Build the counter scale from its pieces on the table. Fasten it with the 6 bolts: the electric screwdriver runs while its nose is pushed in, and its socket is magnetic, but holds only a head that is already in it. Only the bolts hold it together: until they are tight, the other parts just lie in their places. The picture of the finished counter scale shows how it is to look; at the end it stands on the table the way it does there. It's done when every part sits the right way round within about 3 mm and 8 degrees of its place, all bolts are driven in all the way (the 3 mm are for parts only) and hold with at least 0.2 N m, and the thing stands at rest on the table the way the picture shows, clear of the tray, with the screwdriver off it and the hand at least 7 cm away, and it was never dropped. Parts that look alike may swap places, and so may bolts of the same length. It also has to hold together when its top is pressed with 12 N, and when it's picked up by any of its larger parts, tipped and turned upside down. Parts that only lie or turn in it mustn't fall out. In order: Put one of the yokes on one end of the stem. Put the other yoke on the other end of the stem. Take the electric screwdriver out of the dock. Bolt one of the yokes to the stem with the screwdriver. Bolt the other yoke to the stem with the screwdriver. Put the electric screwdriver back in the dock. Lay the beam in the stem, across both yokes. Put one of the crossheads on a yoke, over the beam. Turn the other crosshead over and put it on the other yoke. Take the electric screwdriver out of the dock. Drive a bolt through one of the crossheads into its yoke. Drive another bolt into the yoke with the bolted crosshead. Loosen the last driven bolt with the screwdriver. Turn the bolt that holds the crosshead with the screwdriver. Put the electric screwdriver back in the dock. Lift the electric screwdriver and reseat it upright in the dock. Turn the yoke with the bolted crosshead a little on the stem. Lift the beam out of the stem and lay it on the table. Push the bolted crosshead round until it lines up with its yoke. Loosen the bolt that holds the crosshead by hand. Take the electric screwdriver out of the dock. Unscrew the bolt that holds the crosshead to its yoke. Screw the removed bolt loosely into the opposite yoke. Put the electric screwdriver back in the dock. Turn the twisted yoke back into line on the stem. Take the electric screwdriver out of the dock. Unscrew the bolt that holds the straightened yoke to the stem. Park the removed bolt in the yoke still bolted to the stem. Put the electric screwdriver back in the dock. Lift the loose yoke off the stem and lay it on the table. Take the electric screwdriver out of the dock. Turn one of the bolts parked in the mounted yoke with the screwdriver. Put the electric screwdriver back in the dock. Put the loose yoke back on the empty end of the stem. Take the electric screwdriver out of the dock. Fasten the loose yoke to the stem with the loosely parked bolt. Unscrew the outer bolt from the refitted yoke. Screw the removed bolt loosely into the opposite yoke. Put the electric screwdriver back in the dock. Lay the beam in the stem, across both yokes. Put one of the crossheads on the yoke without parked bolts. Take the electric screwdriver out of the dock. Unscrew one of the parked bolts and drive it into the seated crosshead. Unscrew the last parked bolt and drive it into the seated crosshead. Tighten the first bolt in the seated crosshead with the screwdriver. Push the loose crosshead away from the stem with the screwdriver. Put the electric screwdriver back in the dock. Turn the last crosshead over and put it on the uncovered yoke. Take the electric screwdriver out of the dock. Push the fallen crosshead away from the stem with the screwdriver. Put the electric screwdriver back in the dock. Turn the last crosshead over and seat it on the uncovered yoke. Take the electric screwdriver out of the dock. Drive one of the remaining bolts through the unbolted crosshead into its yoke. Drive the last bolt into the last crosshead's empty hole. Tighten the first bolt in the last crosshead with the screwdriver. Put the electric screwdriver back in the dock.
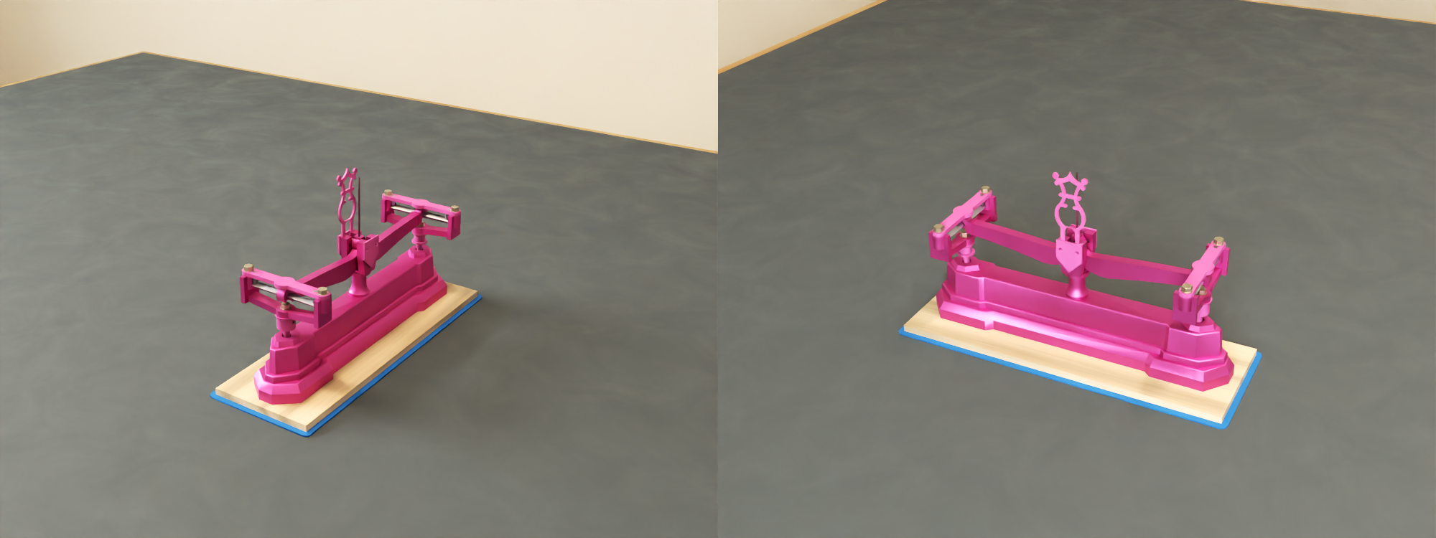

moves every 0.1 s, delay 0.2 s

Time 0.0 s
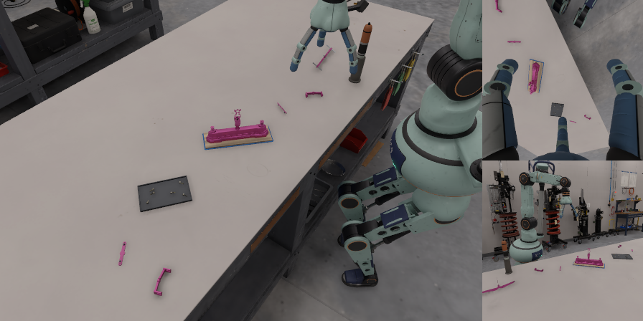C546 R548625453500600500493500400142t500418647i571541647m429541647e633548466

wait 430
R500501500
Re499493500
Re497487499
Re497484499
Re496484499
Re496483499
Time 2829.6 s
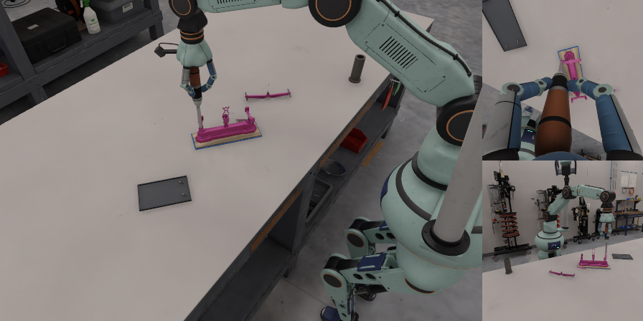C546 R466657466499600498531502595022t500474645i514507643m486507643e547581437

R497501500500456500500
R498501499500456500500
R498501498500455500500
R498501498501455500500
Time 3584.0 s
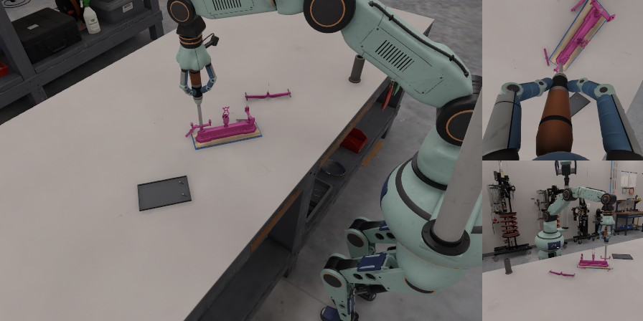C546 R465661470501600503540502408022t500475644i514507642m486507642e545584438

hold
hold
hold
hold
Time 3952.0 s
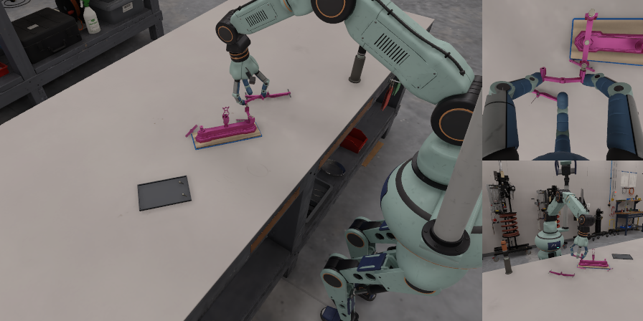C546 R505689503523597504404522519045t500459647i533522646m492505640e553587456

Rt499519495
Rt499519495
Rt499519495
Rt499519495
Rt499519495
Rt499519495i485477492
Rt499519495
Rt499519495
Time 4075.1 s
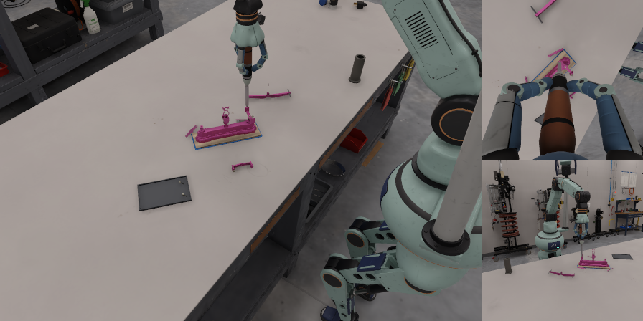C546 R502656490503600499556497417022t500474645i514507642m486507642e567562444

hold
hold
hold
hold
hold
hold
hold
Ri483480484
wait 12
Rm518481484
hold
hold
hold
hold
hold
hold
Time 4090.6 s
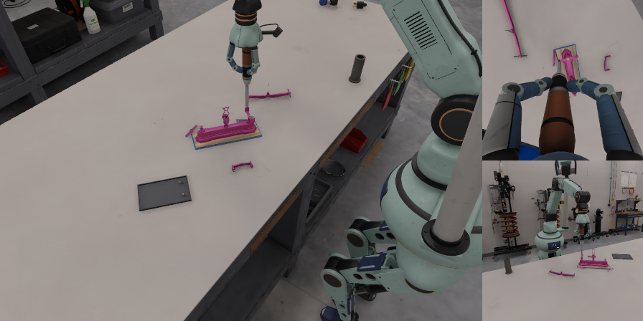C546 R501656489501600497456498410022t500474646i514507642m485507642e567562444

R499499501500524500500
R499499501500536500500
R499500502499543500500
R499500502499544500500
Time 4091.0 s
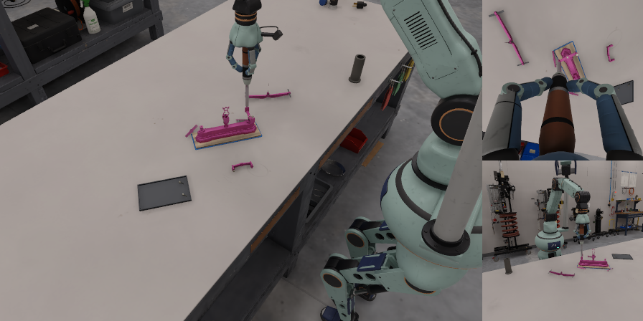C546 R500656490500600497427498432022t500474646i514507642m485507642e567563445

R500499502500545500500
R500499502500545500500
R501499502500545500500
R501499502500545500500
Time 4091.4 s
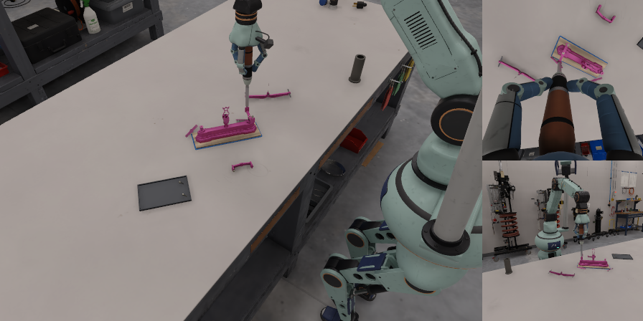C546 R500657490499600498401498484022t500474646i514507642m485507642e567563445

R501499501500545500500t500531483
R501499502499545500500
R502499502499544500500t500530483
R502499501500545500500
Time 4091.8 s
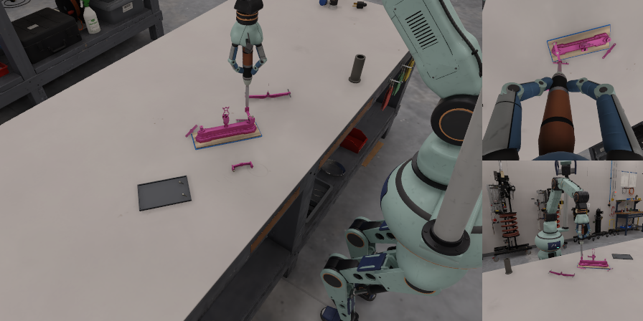C546 R500657491497600499419498558022t500474645i514507642m485507642e568562445

R502499500500545500500
R502499500500545500500
R502499501500545500500
R502499500500546500500
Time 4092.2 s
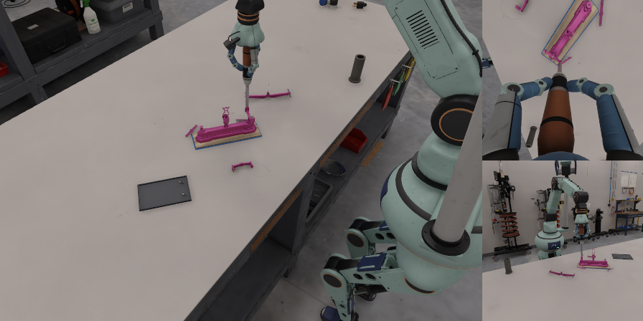C546 R501657492498600501474498596022t500474645i514506642m486507642e568561444

R502499499500545500500t500530484
R502499499500545500500
R502499499500545500500
R502499499500545500500
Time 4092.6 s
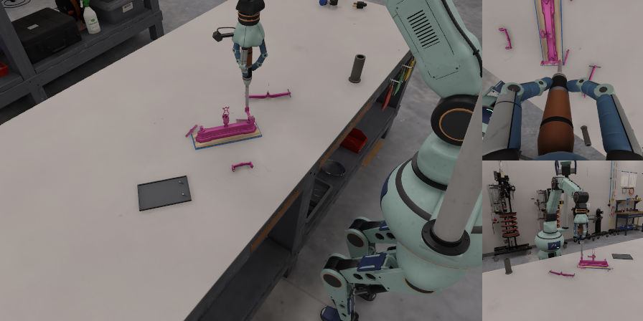C546 R502657492499600502542498591022t500474646i514506642m486507642e569561444

R502499498500545500500
R502499497500545500500
R501499497500545500500
R501499497500545500500
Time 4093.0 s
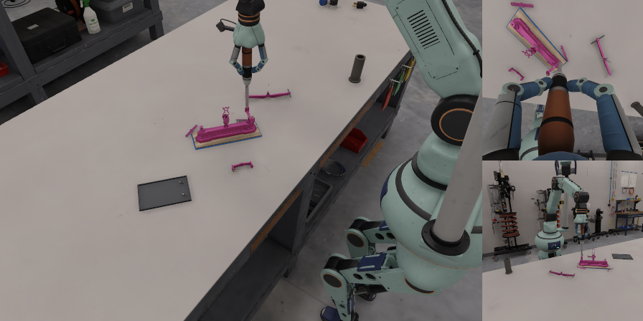C546 R503657491501600503590498544022t500474646i514506642m486507642e569561443

R500500497500539500500
R500500498500529500500
R500500499500518500500
hold
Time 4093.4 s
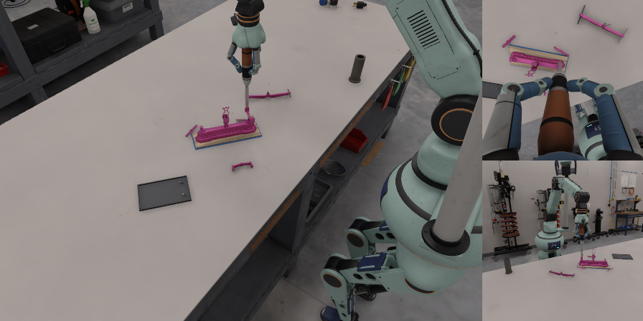C546 R503657490502600502599498487022t500474646i514506642m486507642e568561443

R500499500499501499500
hold
R500500500500500500500
hold
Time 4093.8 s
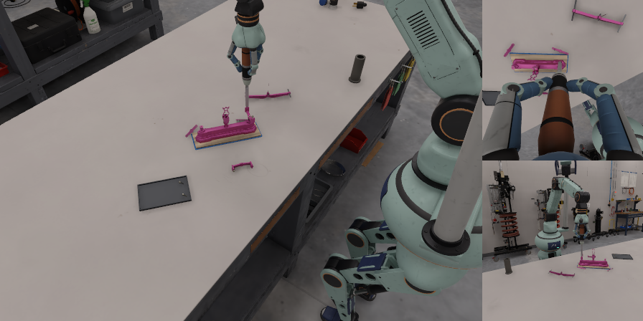C546 R503657490503600502598498481022t500474646i514506642m486507642e568561443

hold
Ri484481485
hold
hold
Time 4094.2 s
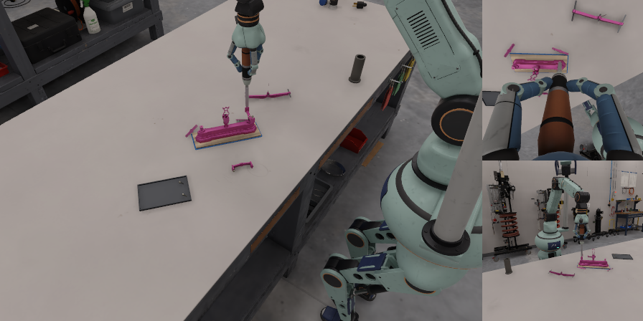C546 R503657490502600502598498481022t500474646i514506642m486507642e568561443

hold
hold
hold
hold
hold
Rm517481485
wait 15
Rm517480485
hold
hold
hold
hold
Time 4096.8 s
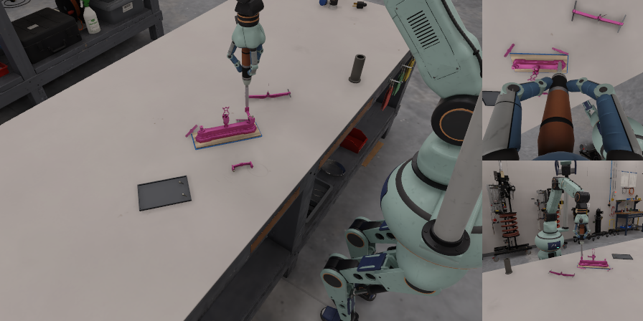C546 R503657490502600502598498481022t500474646i514506642m485507642e568561443

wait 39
Ri484482486
hold
hold
hold
hold
hold
hold
hold
hold
hold
hold
hold
Rt500530483
hold
hold
hold
hold
hold
hold
Rm517481485
hold
hold
hold
hold
hold
hold
hold
hold
hold
hold
hold
hold
hold
hold
hold
hold
hold
hold
hold
hold
hold
hold
hold
hold
hold
hold
hold
hold
hold
hold
hold
hold
hold
hold
hold
hold
hold
R501499500
R500498500
R500496500
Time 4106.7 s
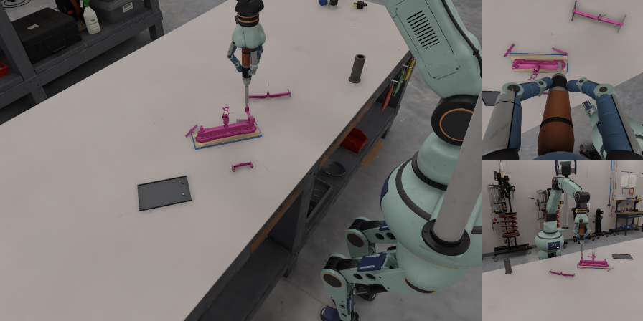C546 R503657490503600502598498481022t500474646i514506642m485507642e568561443

R500492500t500531483
R501489500500498500500
R501489501499494500500
R499490502499488500500
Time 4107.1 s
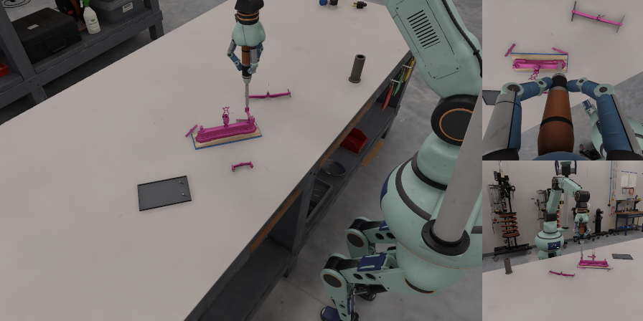C546 R503654490503600502598498482022t500474646i514506642m485507642e569560443

R499493502499481500500
R499496501499475500500
R499498502500470500500
R499500503500467500500
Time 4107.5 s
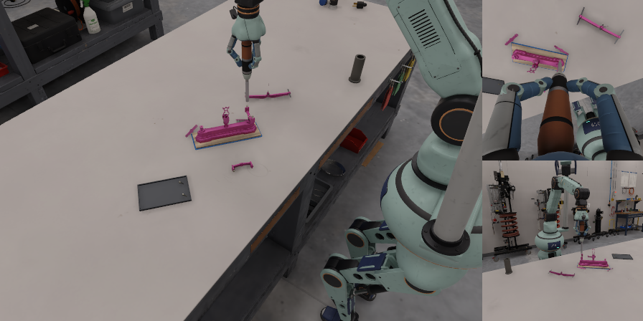C546 R503651491502600501600498504022t500474646i514506642m485507642e569560443

R499501502499467500500
R499501502499467501500
R499500502499466501500
R499500502499466500500
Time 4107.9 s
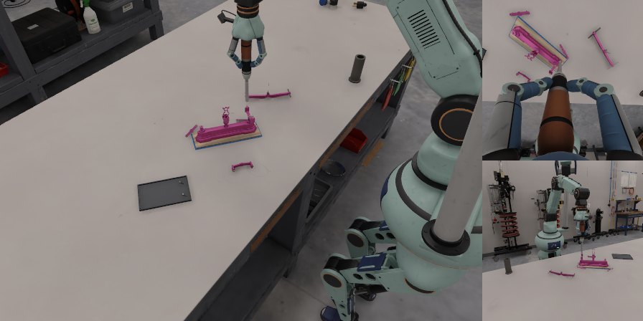C546 R502652492501600501582499557022t500474646i514506642m485507642e569561444

R499500502500467500500
R499500501500467500500
R499500501500466500500
R498501500499466500500
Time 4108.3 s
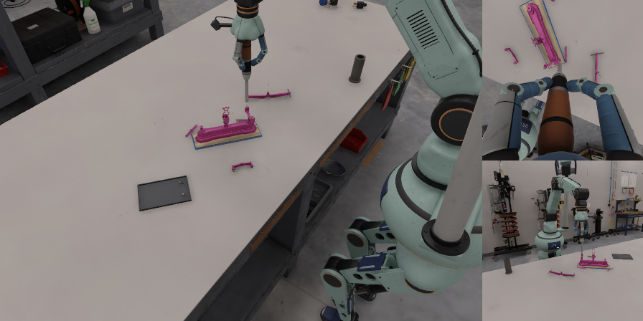C546 R501652493500600501550499587022t500474646i514506642m485507642e569561444

R498501500499466501500
R498501500500466501500
R498500500500467500500
R498501499500467500500
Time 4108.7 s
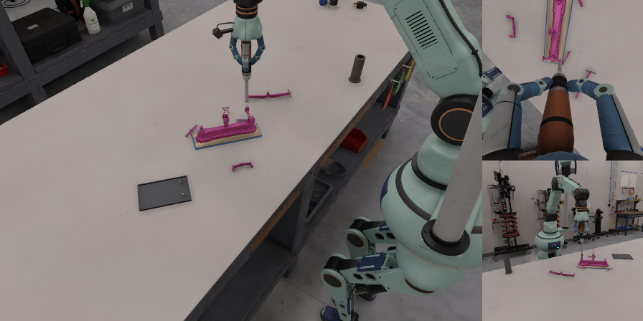C546 R501653493499600500493500600022t500474646i514506642m485507642e568562445

R499501499500466500500
R499501499500466500500
R499501499499466501500
R499501499499466501500
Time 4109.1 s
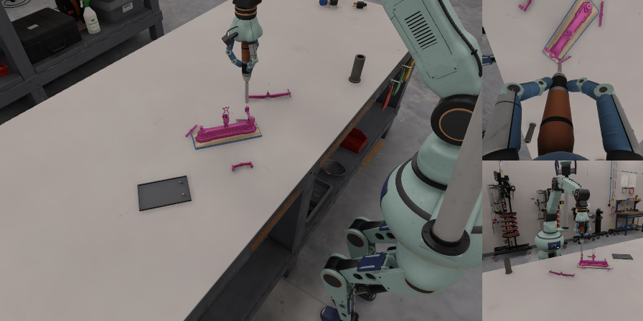C546 R500653493500600500450500587022t500474646i514506642m485507642e568562445

R500501499500466500500
R500501499500468500500
R500501499500471500500
R500500499500477500500
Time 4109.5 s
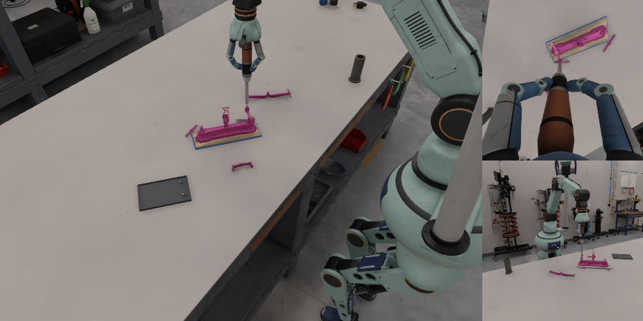C546 R500654492499600498414500551022t500474646i514506642m485507642e567563445

R500500499500484500500
R500499499500491500500
R500499500500496500500
hold
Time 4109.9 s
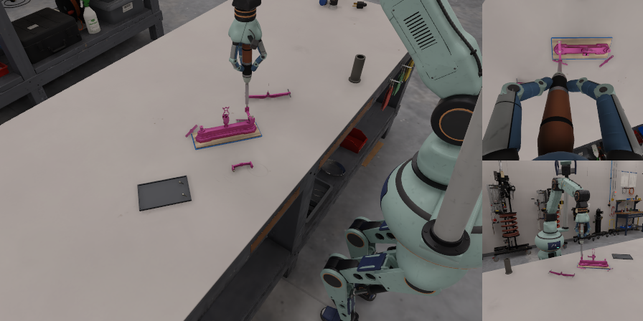C546 R500655492499600498402500522022t500474646i514506642m485507642e567563445

hold
hold
hold
hold
hold
Ri484482485
hold
hold
hold
hold
hold
hold
hold
hold
hold
Rm518481485
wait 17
Ri484482486
hold
hold
hold
hold
hold
R500500499
hold
R501501499t500531482
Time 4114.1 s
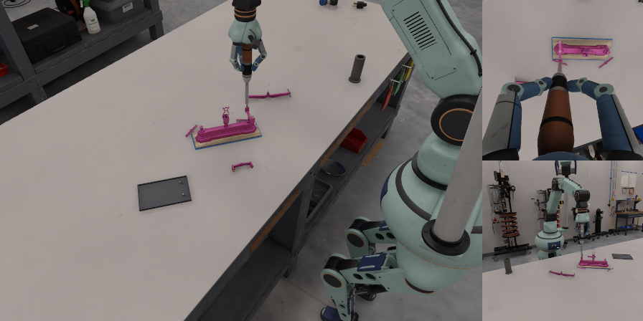C546 R500655492499600498402500520022t500474646i514506642m485507642e567563445

R501502499
R501503499
R500504500
R500503500
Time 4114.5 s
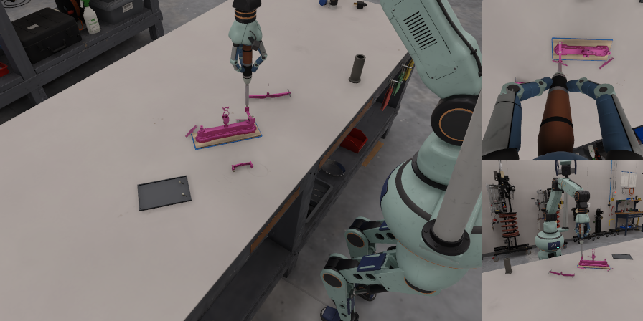C546 R500656491499600498402500520022t500474645i514506642m485507642e567563445

R500499500t500530483
hold
Rt500531483
hold
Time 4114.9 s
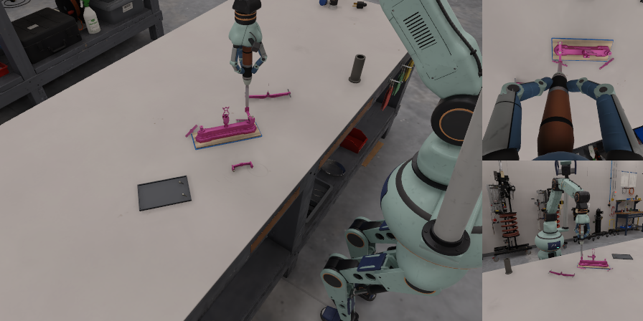C546 R500657491499600498402500520022t500474645i514506642m485507642e567563445

hold
hold
hold
hold
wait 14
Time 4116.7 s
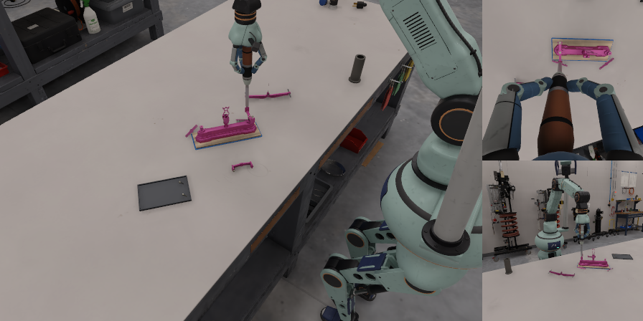C546 R500657491499600498402500520022t500474645i514506642m485507642e567563445

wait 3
R500500500500506500500
R500500500500513500500
R501500501500524500500
R501500501500535500500
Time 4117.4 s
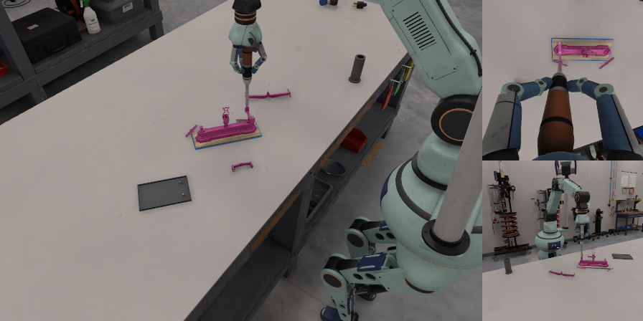C546 R500657491499600498403500523022t500474645i514506642m485507642e567563445

R501500501500540500500
R501499502500541500500
R502499502500541501500
R502500501500542501500
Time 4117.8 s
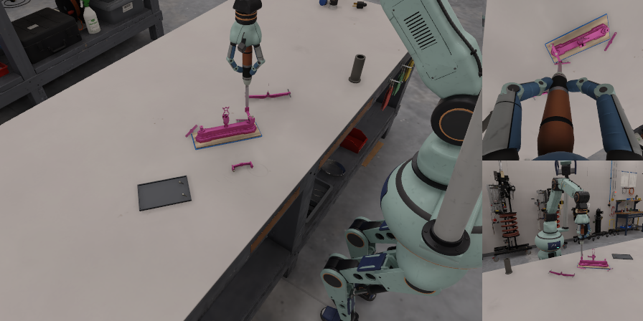C546 R500657492499600499430500571022t500474645i514506642m485507642e567563445

R502500501500541500500
R502500501500541500500
R502500500500542500500
R502500499500541500500
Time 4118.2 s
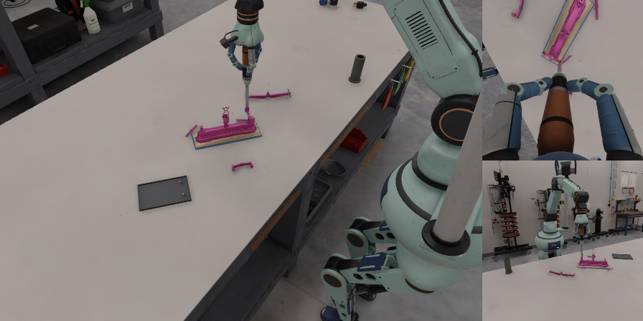C546 R501657493498600500486499599022t500474645i514506642m485507642e568562445

R502500499500541501500
R502500499500541501500
R501500499500541500500
R500500499500541500500t499531482
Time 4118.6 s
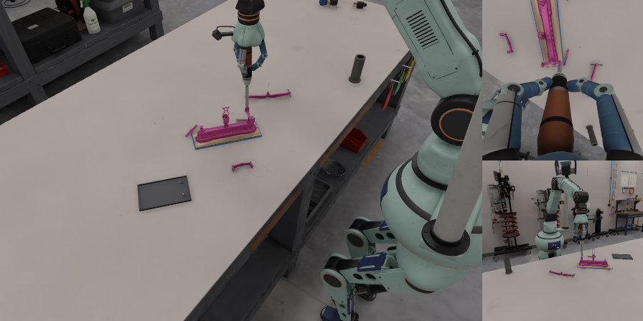C546 R502657492499600501547500588022t500474645i514506642m485507642e569561444

R501500498500542500500
R501500498500542500500
R501499498500541501500
R500499498500541501500
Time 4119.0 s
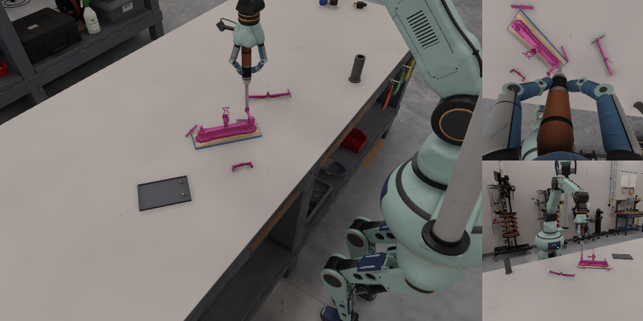C546 R502657492500600502587499550022t500474645i514506642m485507642e568561444

R500499499500534500500
R500499499500525500500
R500499499500514501500
hold
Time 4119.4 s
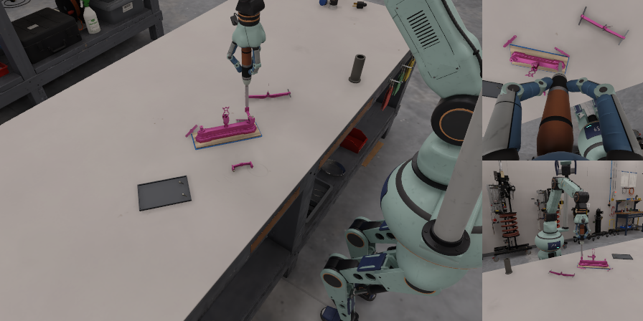C546 R503657491501600502599499489022t500474645i514506642m485507642e568561444

R500499500500501500500
hold
hold
hold
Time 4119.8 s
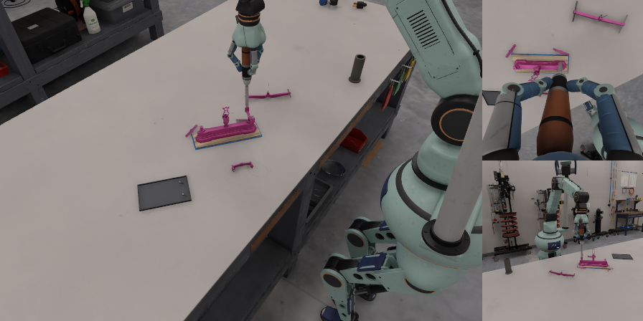C546 R503657491501600501598499480022t500474645i514506642m485507642e568561444

hold
hold
hold
hold
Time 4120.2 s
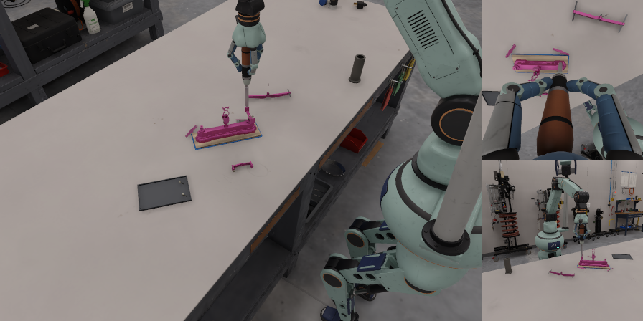C546 R503657491501600501598499480022t500474645i514506642m485507642e568561444

hold
hold
hold
hold
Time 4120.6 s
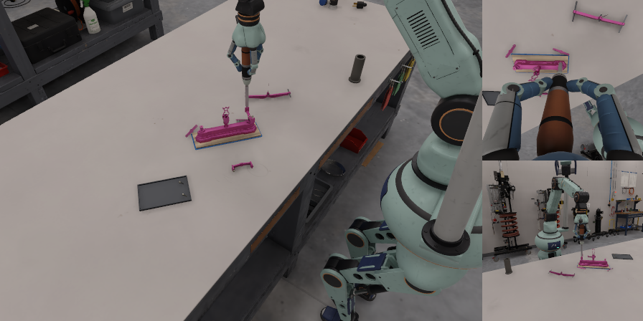C546 R503657491501600501598499480022t500474645i514506642m485507642e568561444

hold
hold
hold
hold
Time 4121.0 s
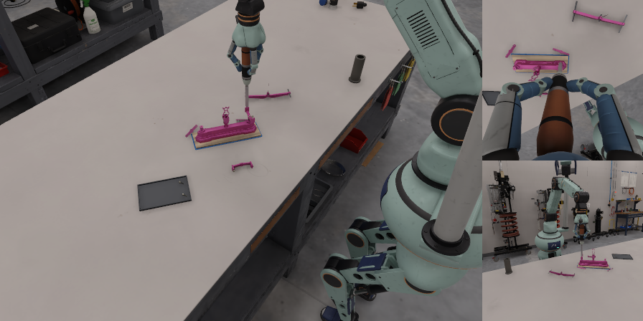C546 R503657491501600501598499480022t500474645i514506642m485507642e568561444

hold
hold
hold
hold
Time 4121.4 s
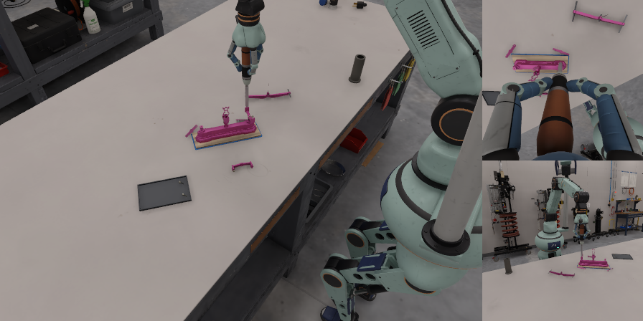C546 R503657491501600501598499480022t500474645i514506642m485507642e568561444

hold
hold
hold
hold
